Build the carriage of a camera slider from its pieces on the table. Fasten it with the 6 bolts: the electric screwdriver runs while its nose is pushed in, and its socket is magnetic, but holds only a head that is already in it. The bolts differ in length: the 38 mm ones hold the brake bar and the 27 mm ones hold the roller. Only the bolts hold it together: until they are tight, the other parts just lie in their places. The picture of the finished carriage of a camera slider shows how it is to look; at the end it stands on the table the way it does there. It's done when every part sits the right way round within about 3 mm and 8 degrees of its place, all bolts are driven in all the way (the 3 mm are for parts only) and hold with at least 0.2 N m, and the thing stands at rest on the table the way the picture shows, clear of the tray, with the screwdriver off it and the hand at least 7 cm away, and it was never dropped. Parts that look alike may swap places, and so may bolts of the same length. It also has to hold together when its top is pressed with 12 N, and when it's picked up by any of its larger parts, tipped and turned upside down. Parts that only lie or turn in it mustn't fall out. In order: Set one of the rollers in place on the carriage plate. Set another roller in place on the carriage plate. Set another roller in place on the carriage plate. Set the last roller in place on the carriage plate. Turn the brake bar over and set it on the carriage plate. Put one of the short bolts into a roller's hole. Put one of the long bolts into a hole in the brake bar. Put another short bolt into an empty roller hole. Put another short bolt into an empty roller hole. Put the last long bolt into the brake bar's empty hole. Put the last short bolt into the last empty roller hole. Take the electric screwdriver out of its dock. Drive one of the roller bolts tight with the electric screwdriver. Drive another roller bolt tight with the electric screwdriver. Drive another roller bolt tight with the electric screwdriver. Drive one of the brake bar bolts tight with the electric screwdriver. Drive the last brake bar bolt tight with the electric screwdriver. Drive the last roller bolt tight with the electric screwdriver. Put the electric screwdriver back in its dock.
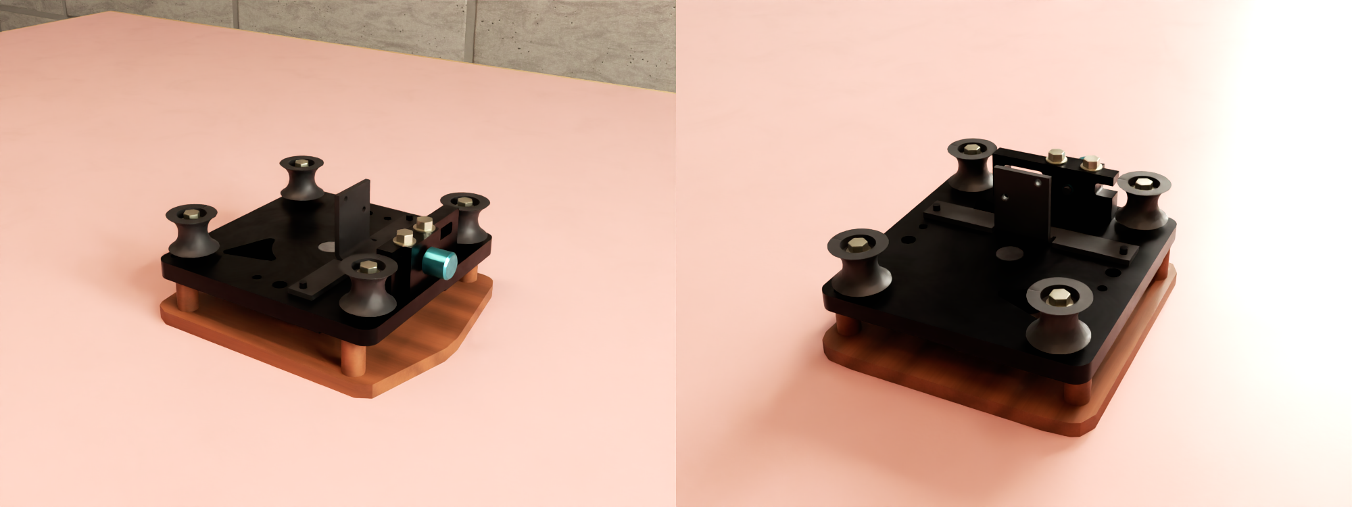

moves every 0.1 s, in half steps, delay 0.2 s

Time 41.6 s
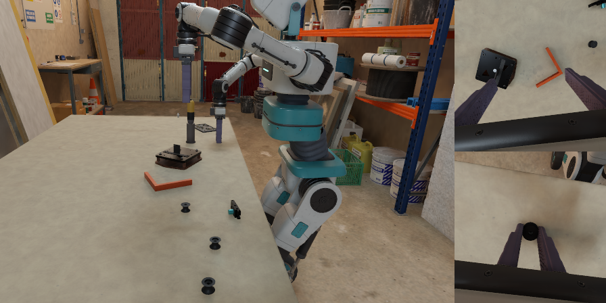C519 R495621652500600499506499400026e536525702 L466549540499600499507499400128e504495471

R500500500500500500490
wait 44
L500500500500500500460
R500496500 L500502500503498501460
R500492500 L502504499504494499460
R499486498 L504506499512486499500
R499478496497500499500 L506510498519476499460
R500468483493502500500 L508516497527466497460
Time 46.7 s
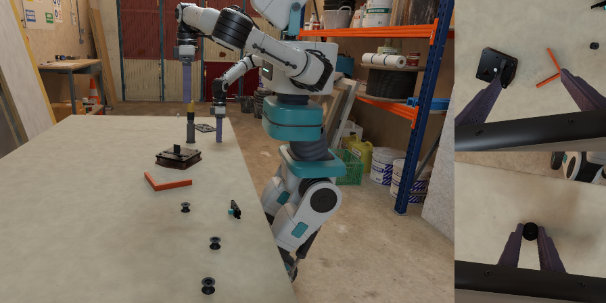C519 R495620652500600498506498400026e536525702 L466549539499600502510502401101e504496470

R499464467487506499500 L509522499533458492460
R496460447480508499500 L511522498538454489471
R492460428472510497500 L512520497540452485500
R493460411466514496500 L515520497540452480500
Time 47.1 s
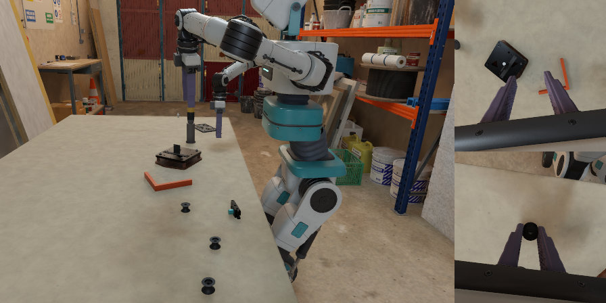C519 R495613647500600491503491400026e538524702 L467553537500597523538522410045e509502459

R493462401461516495500 L515520497540454478500e559542444
R492464399458514495500 L514518495541456475500
R491466397455514494500 L516518494540458470500
R490466396454516492500 L514518495540462466500
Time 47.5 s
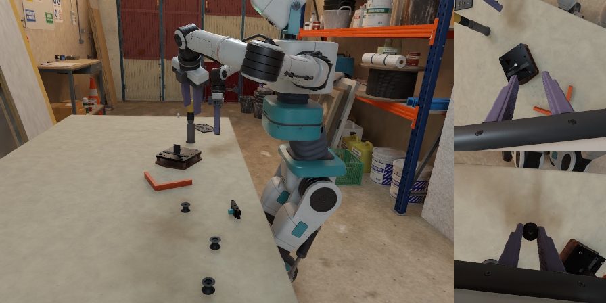C519 R494606626500594465492465407026e536523702 L470558534500585552571537440045e521512444

R486464396456516491500 L512516497541464465500
R485464399456514489500 L513516494542466462500
R486462404456512489500e466510485 L513514491541468458500
R487460405456512489500 L513514491540472456500
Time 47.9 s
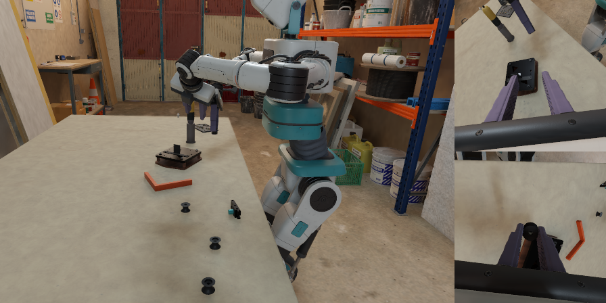C519 R492599599500574433477435428026e529525699 L474564531501561579595525480045e538523435

R490458406456512489500 L513514491540476456500
R492454406457510486500 L512516489541480453500
R492452406457508486500e460546474 L514516488540484452500
R490454403456508484500 L513514491539488454500e506526501
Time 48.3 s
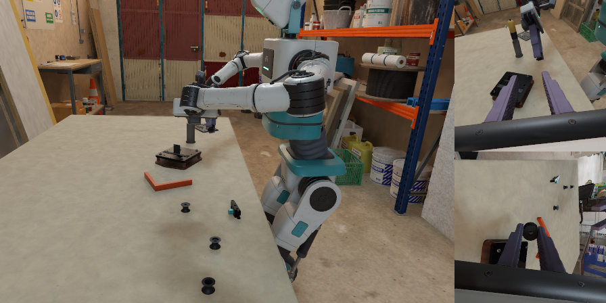C519 R490591577500549413465418455026e521530695 L478570529501534594600492502045e545529433

R490456403456506484500e475596459 L512510497536492457500
R490462410459504486500e489616452 L510508508529496464500
R491468422462504487500 L507508514523498473500
R492472438468504488500e508598451 L504504517515500483500
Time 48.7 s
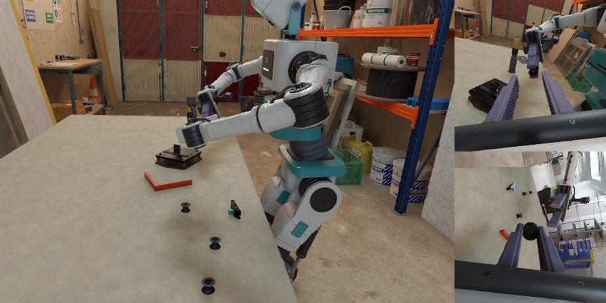C519 R489583556500522402455413480026e514542688 L481574528501510600592462503045e546534433

R495478453477502491500e513580458 L502502518508500490500
R498486468487502495500 L503500515
R499494484493502497500 L501498509
R500498493
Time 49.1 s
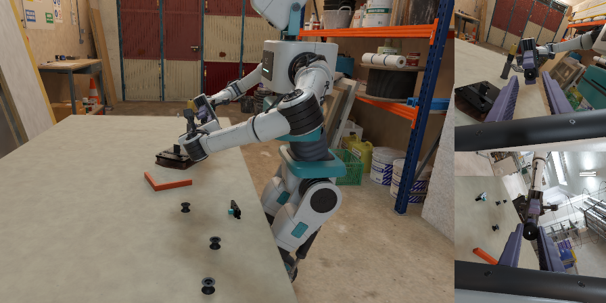C519 R487577542500501400448415499026e515563678 L482575532501500600587451499045e543538434

hold
hold
hold
hold
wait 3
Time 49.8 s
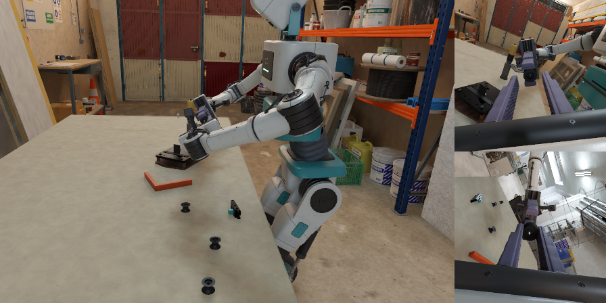C519 R487576540499499400448415501026e515566675 L483575533501500600587451499045e543538434

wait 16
L501500502
L501500504
L501500509
L503500515503498501500
L501500519
L498500523
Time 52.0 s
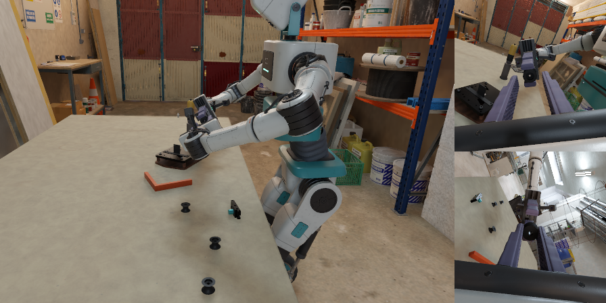C519 R487576540499499400448415501026e515566675 L483574534501500600587451499045e543538434

L498498523
L500498522
L501500516
L499502510e494496502
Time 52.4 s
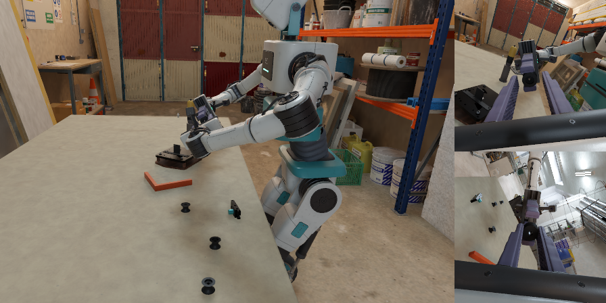C519 R487576540499499400448415501026e515566675 L483574539500499600587451499045e542540435

hold
hold
hold
L500500500500500500460
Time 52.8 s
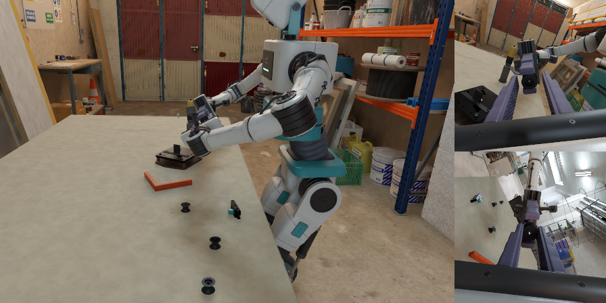C519 R487576540499499400448415501026e515566675 L483574541500499600587451499045e540540436

L500500500500500500460
L500500500500500500460
hold
L500500500500500500461
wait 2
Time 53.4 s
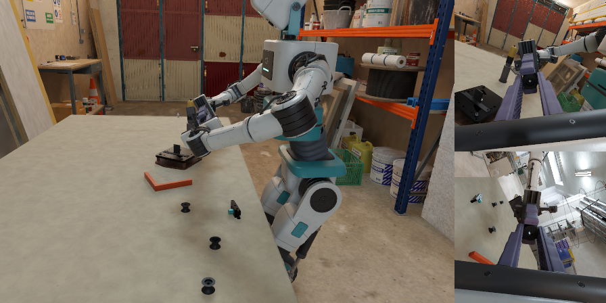C519 R487576540499499400448415501026e515566675 L483574541500499600587451499026e540540436

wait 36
R500500500500500500515
hold
hold
hold
R500500500
hold
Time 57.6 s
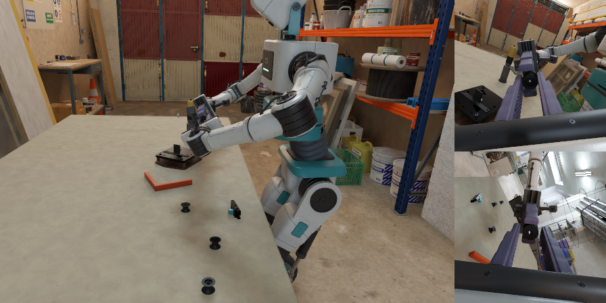C519 R487576540499499400448415501041e515566675 L483574541500499600587451499026e540540436

hold
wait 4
R501500502e509512499 L501500497
R500500507 L499500496
R500500517 L499500491
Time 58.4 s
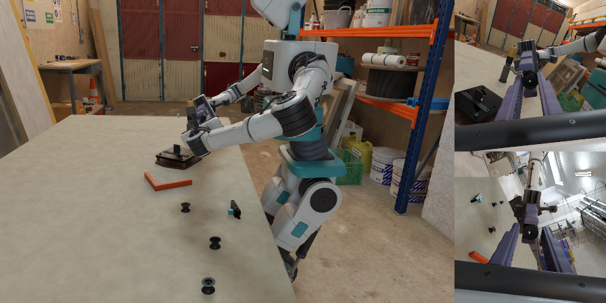C519 R487576541499499400448415501041e516567675 L483575541500499600587451499026e540540436

R502496528502500499503 L497502488497500502500
R508484533505500497500 L495506489490500507500
R516472535510500493500 L493510493483500511500
R527456537516500492500 L489518498475500517500
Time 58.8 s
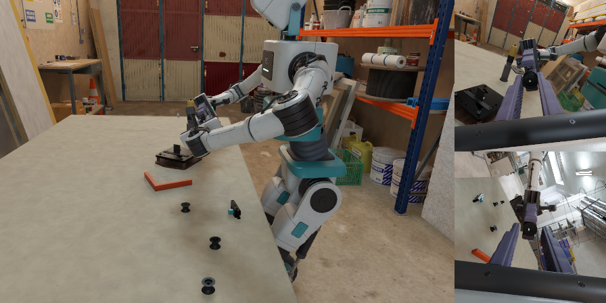C519 R488576545499500400447415500041e518566678 L482575539500501600588452500026e541539435

R536444539521500488496 L484526506467500522500
R534440540524502486500e499392544 L480530513459502525500
R528444541529502485500e513408537 L476532518454504529500e470464506
R519456553530502484506 L475532520451508531500
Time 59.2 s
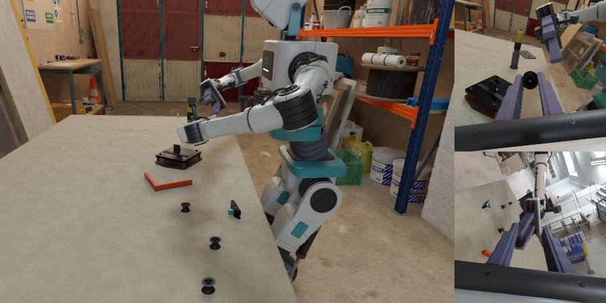C519 R495564554499514401440420490044e517548688 L479579539499522598594467509026e541536435

R509468567529504483500 L475532517451510531500
R496486580529506483500 L474532515451512528500
R483502589528506484500 L474528515450514526500
R474510594528506484500 L473530513450516526500
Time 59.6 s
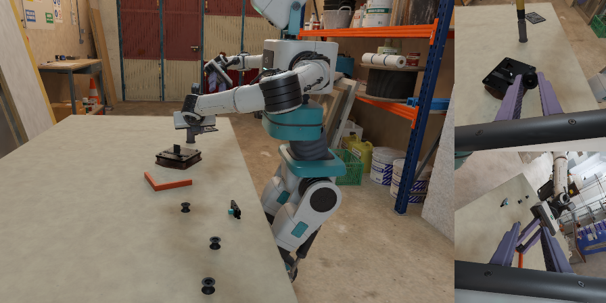C519 R499555568498536407431432475040e524530696 L473584542496555584599493509026e532528438

R474514597529506485500 L476530514449518525500e428428558
R474520602530508487500 L475528512450518522500
R475522606530510487500 L472526512449520520500
R476520603530510487500 L472528512449522517500
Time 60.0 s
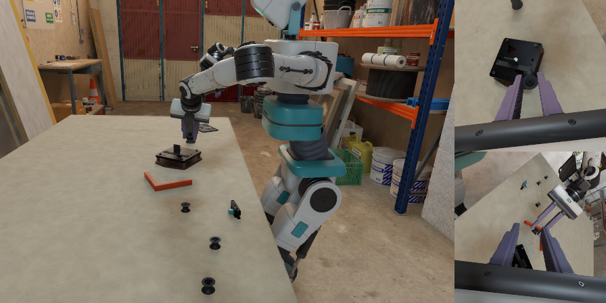C519 R493557594498559419421449465040e537524702 L465589546491583555598516492026e513510452

R479516601530510487500 L473528511450522515500e441450605
R478516604530512487500 L477526508455522511500
R477514605531512489500 L480526506462520509500
R472514606531512489500 L485528503471514507500
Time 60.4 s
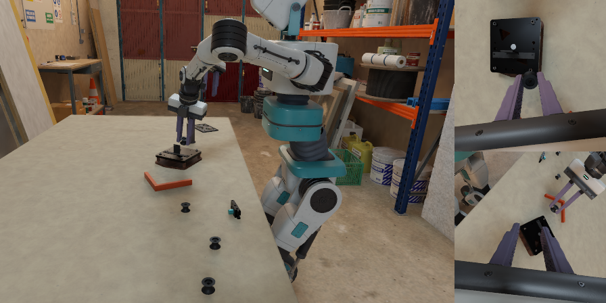C519 R489559617498575434414465463040e542523703 L459594550487597522593519468026e500500474

R468516606529512490500 L489528502481510503500
R469516605530514492500e493492497 L495524503488506501500
R473520600532514493500 L498520501
R471528589532514493500 L500512500498500501500
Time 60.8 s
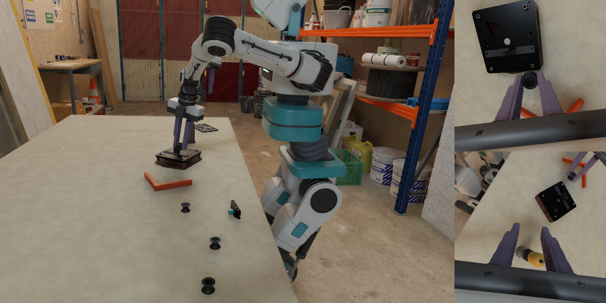C519 R484561638498587451409478466040e541523703 L457598552485599508589516458026e496500484

R465540577532514493500 L502506499
R460554558530514494500 L503502501
R455568540529514497500
R452576525529514497500e453508484 L500500500
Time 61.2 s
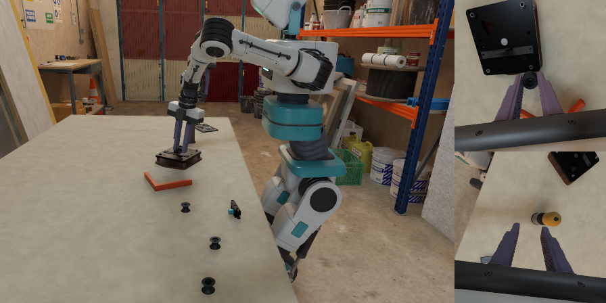C519 R478567656498596472404491473040e538522702 L457601552485599506589516457026e495500487

R451576514528514498500
R461564507522512500500
R473548503516508502500
R484528501510504501500
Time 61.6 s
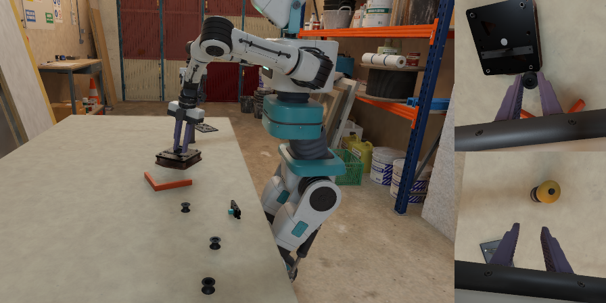C519 R467584661499600495401498484040e526525698 L457601552485599506589516457026e495500487

R491514501
R497506499503500501500
hold
hold
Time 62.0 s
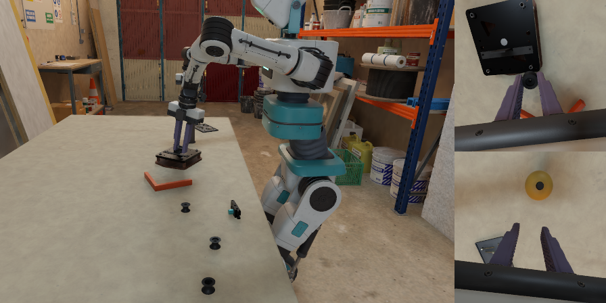C519 R465587661499600499401499486040e524526697 L457601552485599506589516457026e495500487

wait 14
L501502502
L501504504
L503510508
L505516511503500501500
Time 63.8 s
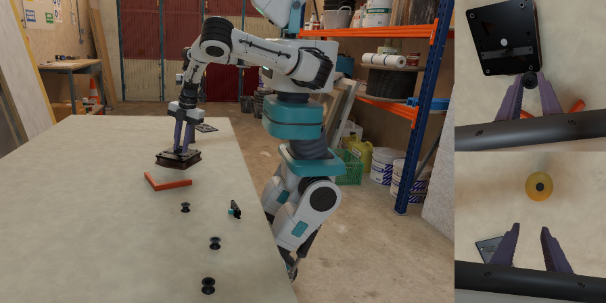C519 R465588661499600500401499486040e523526696 L457601552485599506589516457026e494500487

L506520513
L507522510
L503518505
L501510502
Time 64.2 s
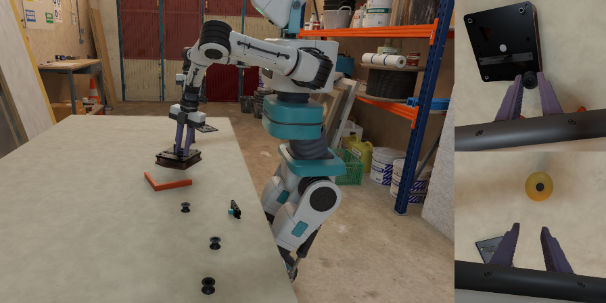C519 R465588661499600500401499486040e523526696 L458606554485599507589517458026e493503489

L499506498
L499506498
hold
L498504501
